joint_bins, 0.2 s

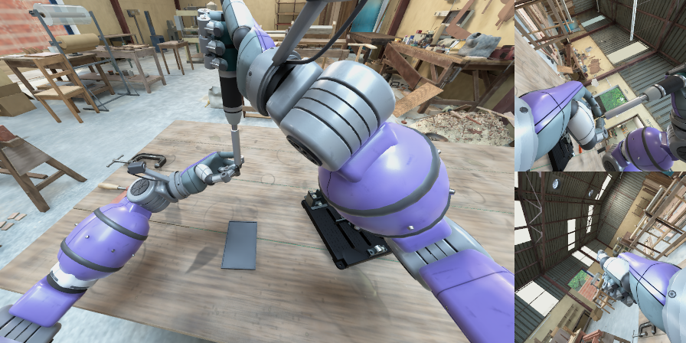R joints 88 11 -47 128 15 -52 131, 435 162 513, 0 99 16, 99 -3 15, 0, tips 54 100 78, 22 36 60, 5 32 58, -12 29 54. L joints 34 40 -9 113 134 -45 17, 440 96 285, -27 -93 26, -96 27 -4, 0, tips 18 -37 106, 19 -57 108, 7 -45 64, -11 -43 57. Torso joints 393. Base. Head 10 42. Camera 181 15 519, 73 13 -67, 18 -98 0

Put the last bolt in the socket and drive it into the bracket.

128 128 128 128 128 128 128 0 128 128 128 128 128 128 128 128 128 128 128 128 128 128 128 128 128 128 128 14 128 129 128 128 127 128 128 128 132 129 129 132 128 128 128 128 128 128
